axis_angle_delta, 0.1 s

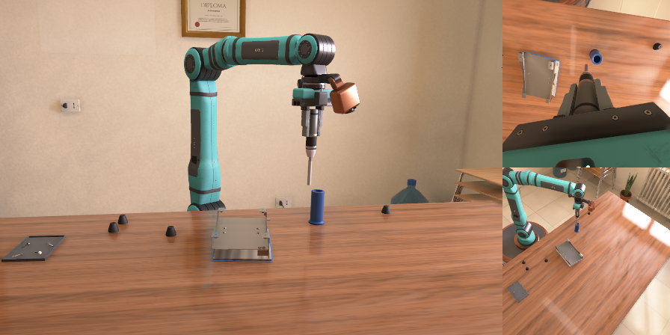R 590 33 278, 0 -1 -100, 12 99 -1, 30. Base. Camera 1427 -801 418, -78 58 -21, 59 80 2

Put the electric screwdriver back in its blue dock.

position: -0.2 3.7 -0.1; rotation: 0.98 0.20 -0.05 0.5; gripper: 0.0
base: 0.0 0.0 0.0
